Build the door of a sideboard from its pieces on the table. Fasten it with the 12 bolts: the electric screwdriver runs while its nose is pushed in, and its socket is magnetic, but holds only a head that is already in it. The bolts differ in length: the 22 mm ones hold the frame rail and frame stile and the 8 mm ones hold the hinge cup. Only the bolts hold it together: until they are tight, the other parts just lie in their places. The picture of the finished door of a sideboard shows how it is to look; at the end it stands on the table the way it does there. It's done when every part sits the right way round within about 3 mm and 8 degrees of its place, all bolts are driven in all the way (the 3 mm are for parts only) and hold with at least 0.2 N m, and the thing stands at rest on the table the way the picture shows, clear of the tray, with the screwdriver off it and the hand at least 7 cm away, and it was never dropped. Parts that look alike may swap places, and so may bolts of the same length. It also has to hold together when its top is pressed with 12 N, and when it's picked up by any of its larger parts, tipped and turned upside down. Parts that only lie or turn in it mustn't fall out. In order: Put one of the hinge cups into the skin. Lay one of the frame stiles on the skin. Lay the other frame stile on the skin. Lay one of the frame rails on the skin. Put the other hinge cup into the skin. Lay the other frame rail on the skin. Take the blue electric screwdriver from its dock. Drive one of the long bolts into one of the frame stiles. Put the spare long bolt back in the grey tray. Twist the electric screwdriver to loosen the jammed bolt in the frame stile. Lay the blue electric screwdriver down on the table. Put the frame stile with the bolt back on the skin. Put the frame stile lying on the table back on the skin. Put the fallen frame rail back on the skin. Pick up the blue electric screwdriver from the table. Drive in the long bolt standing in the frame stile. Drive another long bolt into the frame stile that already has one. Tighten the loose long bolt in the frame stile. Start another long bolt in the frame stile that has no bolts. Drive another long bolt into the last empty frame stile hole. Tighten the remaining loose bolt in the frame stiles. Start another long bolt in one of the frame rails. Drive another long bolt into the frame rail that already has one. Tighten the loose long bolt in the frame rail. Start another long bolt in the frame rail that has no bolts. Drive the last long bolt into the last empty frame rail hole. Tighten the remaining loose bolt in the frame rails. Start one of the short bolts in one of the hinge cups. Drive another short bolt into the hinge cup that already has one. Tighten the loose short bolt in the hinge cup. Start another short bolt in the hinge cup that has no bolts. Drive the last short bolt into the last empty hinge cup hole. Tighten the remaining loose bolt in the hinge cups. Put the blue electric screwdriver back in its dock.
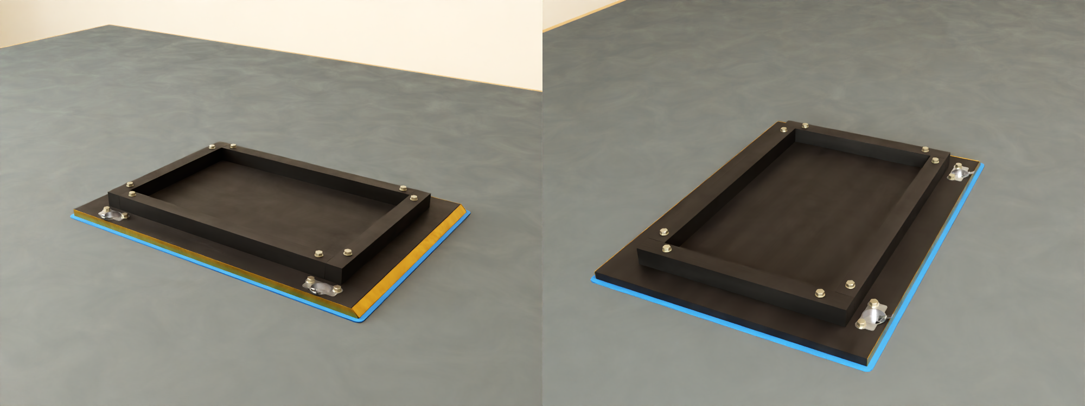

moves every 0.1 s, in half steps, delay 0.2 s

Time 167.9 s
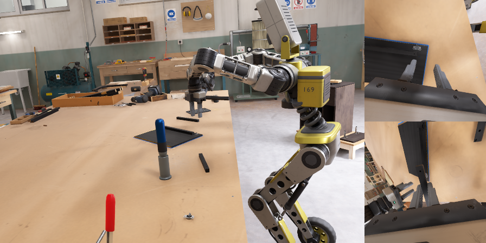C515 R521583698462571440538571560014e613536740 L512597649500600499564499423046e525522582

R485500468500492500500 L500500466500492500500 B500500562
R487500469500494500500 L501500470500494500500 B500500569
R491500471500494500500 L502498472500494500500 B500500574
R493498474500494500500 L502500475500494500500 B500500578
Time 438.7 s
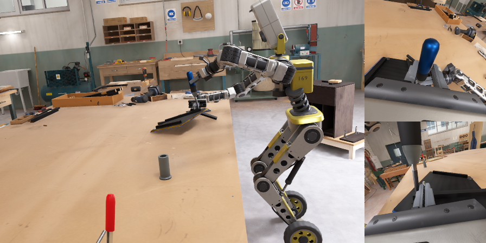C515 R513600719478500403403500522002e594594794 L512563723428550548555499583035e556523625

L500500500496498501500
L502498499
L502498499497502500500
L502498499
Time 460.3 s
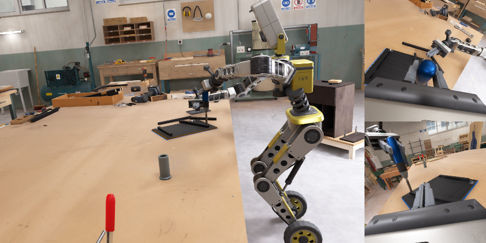C515 R513600719478500403403500522002e594594794 L525574689457550575587499550034e581533585

hold
L501504502
L501504502
hold
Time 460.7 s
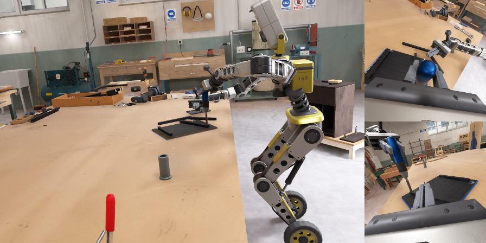C515 R513600719478500403403500522002e594594794 L525574689457550575586499550034e581533585

hold
hold
hold
hold
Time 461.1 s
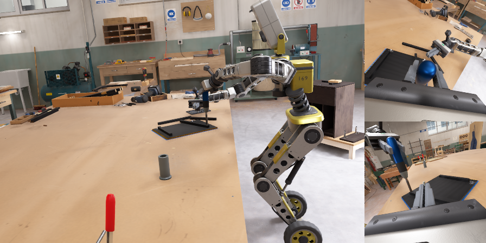C515 R513600719478500403403500522002e594594794 L525574689457549576587499550035e581533585

hold
hold
hold
hold
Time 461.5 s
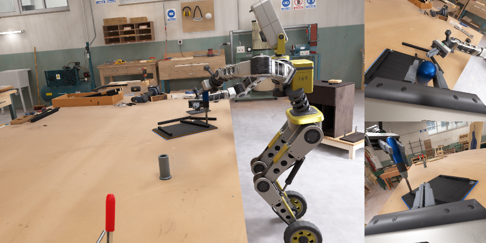C515 R513600719478500403403500522002e594594794 L525574689457550576587499550035e581533585

L500502500
hold
R501498504
R503494516
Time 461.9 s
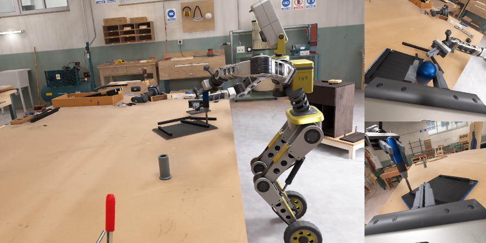C515 R513600719478500403403500522002e594594794 L525574689457550575587499550035e581533585

R506494534508500501500
R505498554521498503500
R502506570539496506500
R502518578558494508500
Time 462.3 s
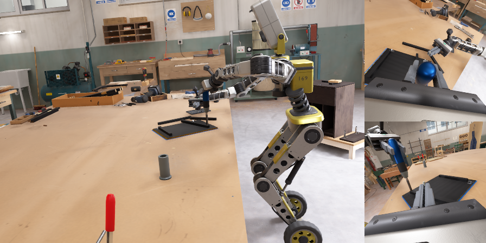C515 R513599723477502403403499523002e595593796 L525574689457550575586499550034e581533585

R502526585569492509500
R502532591573490508500
R500532595576486508500
R500530595576482505500
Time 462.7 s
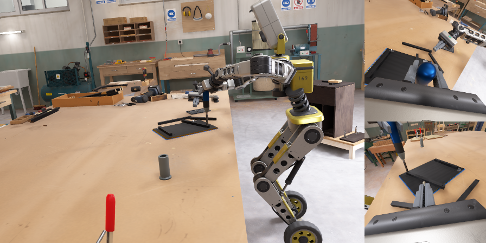C515 R514602739480537409402486516002e595580806 L525574689457550575587499550034e581533585

R500528595576478503500
R502526597575476498500 L500504500
R500522595574474497500
R500522595571474494500 L500504500
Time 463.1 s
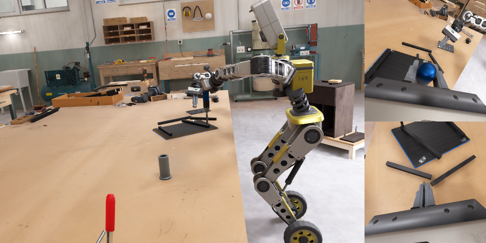C515 R514609759487579440403479493002e591567809 L525574689457550575587499550035e581533585

R501522584563476493500 L500502500
R501522565549482492500
R501524541532488494500
R500526518516492497500
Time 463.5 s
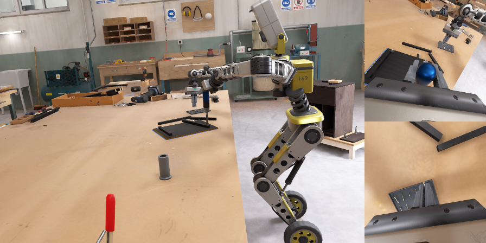C515 R514613779497599485406492468002e586559806 L525574689457550576587499550034e581533585

R500526506
R500528500
R502526499
R502520499
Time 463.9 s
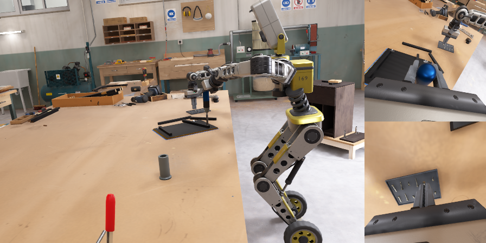C515 R514618785500600500408500461002e584559803 L525574689457550575587499550034e581533585

R502516499
R500512497
R499508498
R500504500
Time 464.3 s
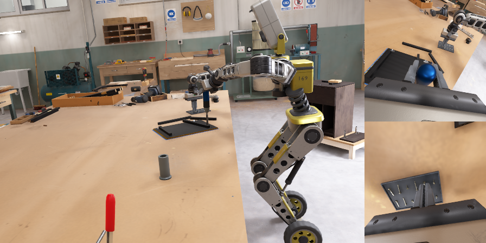C515 R514623785500600500408500461002e584561803 L525574689457550575587499550034e581533585

hold
R500502500
hold
hold
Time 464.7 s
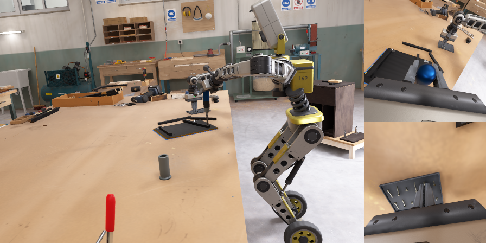C515 R514624784500600500408500461002e584562803 L525574689457550575587499550035e581533585

hold
hold
hold
hold
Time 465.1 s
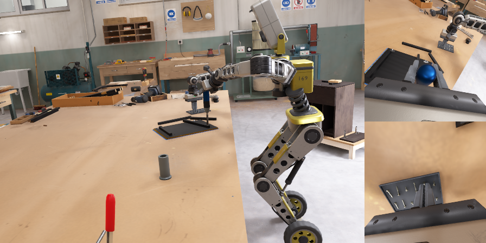C515 R514624784500600500408500461002e584562803 L525574689457550575587498550034e581533585

R500500500500500500514
R500500500500500500507
hold
hold
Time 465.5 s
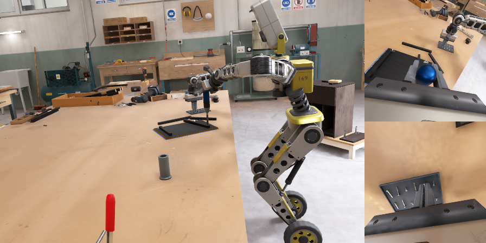C515 R514624784500600500408500461013e584562803 L525574689457550576587498550035e581533585

hold
L500504500
hold
L500500500
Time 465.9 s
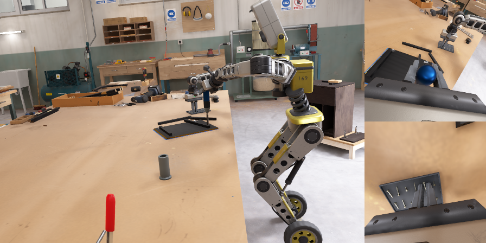C515 R514624784500600500408500461009e584562803 L525574689457550575587498550035e581533585

hold
L502502499
hold
hold
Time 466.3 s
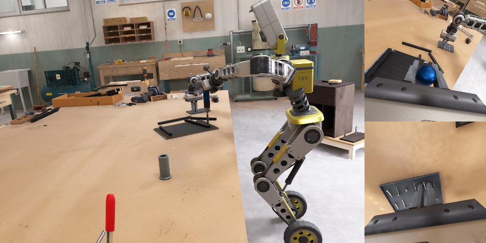C515 R514624784500600500408500461009e584562803 L525574689458550575587498550034e580533585

hold
hold
hold
hold
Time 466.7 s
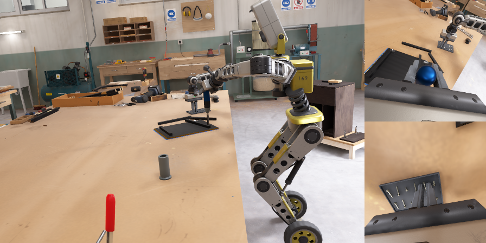C515 R514624784500600500408500461009e584562803 L525574689458550576587498550034e581533585

hold
R500498500 L499502498
R500492500 L499502498
R498478501
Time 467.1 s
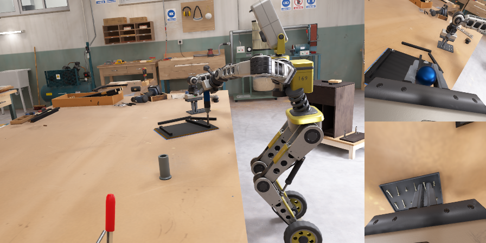C515 R514624784500600500408500461009e584562803 L525574689458550576587498550034e581533585

R500464500
R502458496498502501500
R502456487498506504500 L499500498496500501500
R505460466494514508497 Le498488504
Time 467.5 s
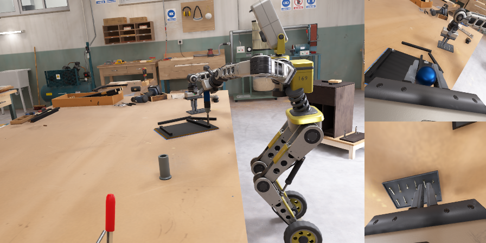C515 R514620784500600500408500461009e584560803 L525574689458550575587498550034e580533585

R511470443489526512500 L500502497
R517482422483536517500 L500502497
R520490404479542521500
R522494397476544521500e520508517
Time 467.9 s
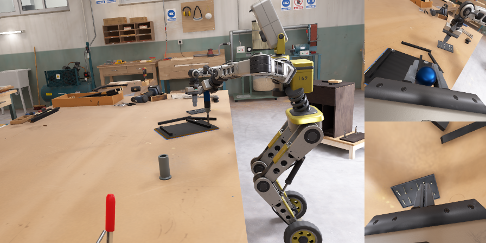C515 R516612777494600496404493472001e586557806 L525574689458551575587498550034e580532585

R523494398472544519500
R524494400470544518500
R524494397468544518500
R525490394466542516500
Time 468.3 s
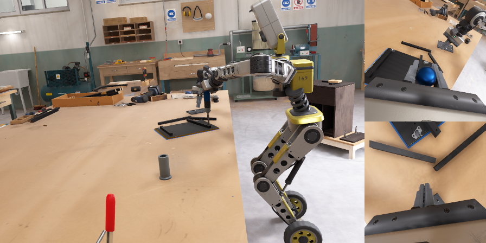C515 R520610757476596484403476505001e590559810 L525574689458550576587497550034e581532585

R526488396462542514500
R524490397461540513500 L499502498
R522492397459538511500
R522492394458538510500
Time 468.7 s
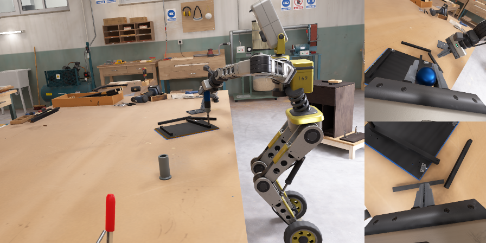C515 R526608735458586472414471541001e590565809 L525574689458551576587497550034e580532585

R524490397457536511500
R521490402457532508500
R518494408458528507500
R511502421466524506500e493558443
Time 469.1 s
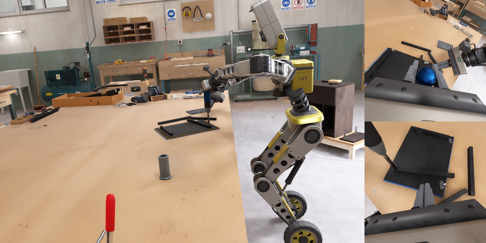C515 R531606712442572462431481570001e587576801 L525574689458551575587497550035e580532585

R503508442476516505500
R493518464486508502500
R484528479493504501500
R480530486
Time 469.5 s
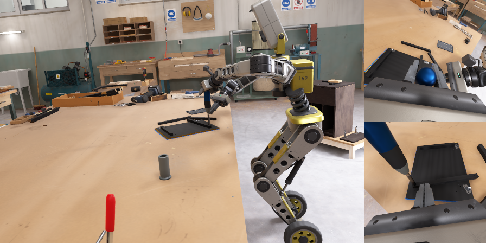C515 R533606696432559456444498583001e585588789 L525574689459551576587497550035e580532585

R482528489 L497500497
R486520491
R492514494e493494498
hold
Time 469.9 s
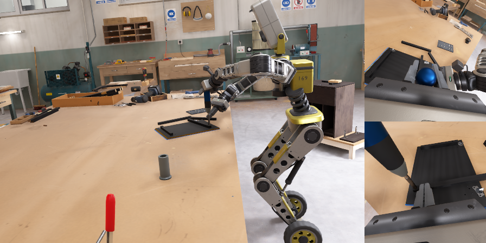C515 R529612692431557456446500584001e586592785 L525574689459551575587497550035e580532585

R498502501
hold
hold
hold
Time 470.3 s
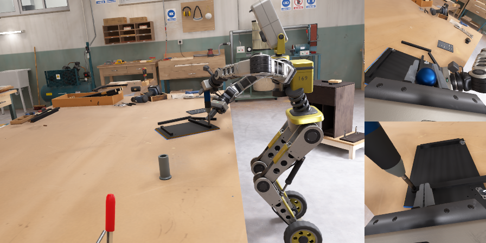C515 R528614691431557456446500584001e585591785 L525574689458551575587497550034e580532585

hold
hold
hold
hold
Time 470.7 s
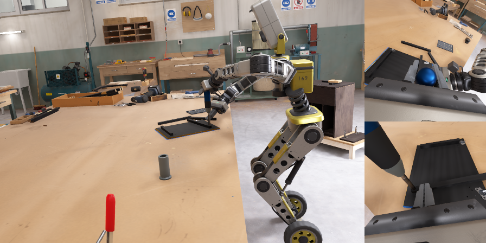C515 R528614691431557456446500584001e585591785 L525574689459551575587497550034e580532585

hold
hold
hold
hold
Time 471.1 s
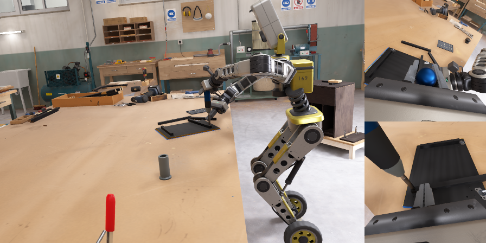C515 R528614691431557456446500584001e585591785 L525574689459551575587497550034e580532585

hold
hold
hold
hold
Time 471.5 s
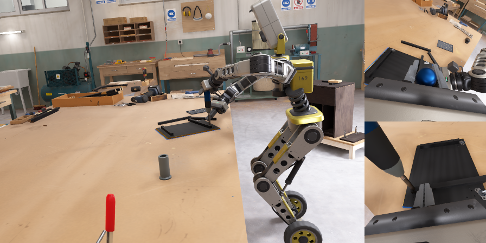C515 R528614691431557456446500584001e585591785 L525574689459551575587496550035e580532585

hold
hold
hold
hold
